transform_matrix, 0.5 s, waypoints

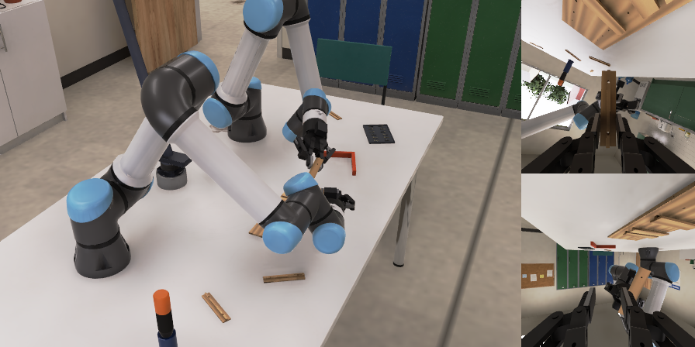R 571 -37 135, -34 92 -20, -94 -35 -1, 36. L 489 46 175, 37 -88 -30, 79 47 -40, 22. Camera 1014 -1300 1013, -40 76 -52, 89 45 -2
right matrix: 0.081 -0.938 -0.336 0.571 -0.186 -0.345 0.920 -0.037 -0.979 -0.012 -0.203 0.135; gripper: 0.036
left matrix: -0.494 0.787 0.370 0.489 0.091 0.470 -0.878 0.046 -0.864 -0.401 -0.304 0.175; gripper: 0.022

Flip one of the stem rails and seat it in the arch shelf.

right matrix: 0.081 -0.938 -0.336 0.571 -0.186 -0.346 0.920 -0.037 -0.979 -0.012 -0.202 0.135
left matrix: -0.076 0.936 0.343 0.544 0.176 0.351 -0.920 0.043 -0.981 -0.009 -0.192 0.193; gripper: 0.017
